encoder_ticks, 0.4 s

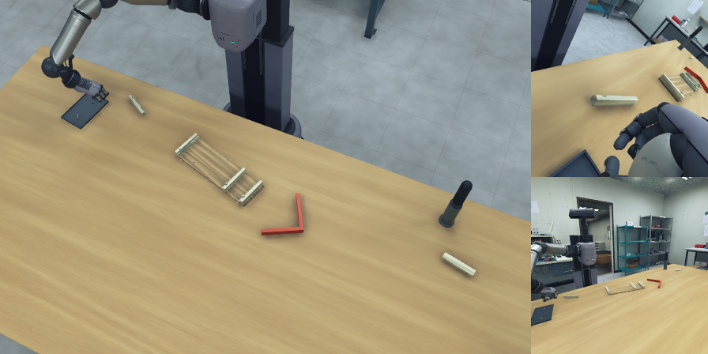R joints 118 52 18 64 -17 -85 -117, 429 -362 51, -21 -3 -98, -16 99 1, 4, tips 14 25 90, 16 47 90, 5 37 61, -8 34 55. Torso joints 681. Base. Camera 1327 732 1552, -48 -24 -85, -43 90 -1
3394,2640,2256,2772,1853,1077,719,4,14,25,90,16,47,90,5,37,61,-8,34,55,681,0,0,2048

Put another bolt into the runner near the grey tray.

3260,2644,2281,2587,1974,1064,821,4,14,27,89,15,52,92,5,37,61,-8,34,56,681,0,0,2048
